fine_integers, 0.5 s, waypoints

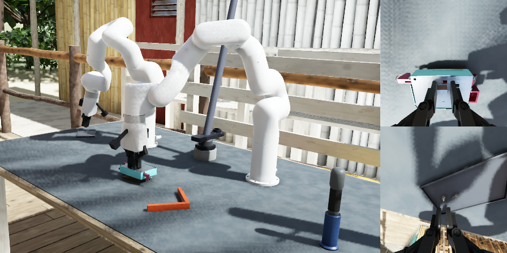R 124 -735 54, 12 -23 -97, 88 48 0, 9. L 409 -3 73, 0 0 -100, 3 -100 0, 24. Camera 1287 1016 518, -74 -64 -22, -66 75 4
12402,-73491,5444,14825,25069,-1972,898,40871,-336,7308,31381,532,-13,2447

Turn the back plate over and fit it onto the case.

12395,-73475,5418,14820,25061,-1976,949,40775,-153,7002,31411,557,-39,2431
